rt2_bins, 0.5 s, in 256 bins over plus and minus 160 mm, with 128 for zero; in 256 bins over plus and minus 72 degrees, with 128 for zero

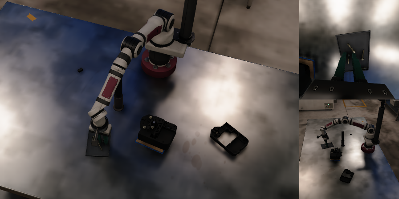R 501 -102 17, -12 0 -99, 4 -100 -1, 18. Camera 1371 277 1568, -59 -13 -80, -29 96 5

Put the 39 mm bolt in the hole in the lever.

0 128 128 128 127 128 128 255
